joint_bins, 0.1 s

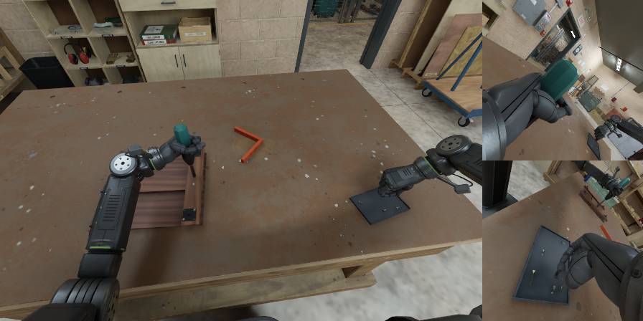R joints 51 71 -73 58 128 -77 -111, 424 -491 27, 0 0 -100, 9 100 0, 0, tips 15 34 90, 16 45 91, 6 37 56, -8 35 49, -18 34 45. L joints 24 11 -9 81 100 -61 9, 553 37 184, -26 -96 0, -96 26 -8, 0, tips 13 -38 97, 18 -20 93, 6 -34 63, -8 -32 62, -19 -31 61. Torso joints 690. Base. Camera 128 -12 597, 65 -8 -75, -12 -99 0

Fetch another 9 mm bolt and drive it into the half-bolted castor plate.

127 133 128 138 129 132 134 1 128 128 128 128 128 128 128 128 128 128 128 128 128 128 128 131 130 124 131 123 130 137 0 128 128 128 128 128 128 128 128 128 128 128 128 128 128 128 128 128 128 128
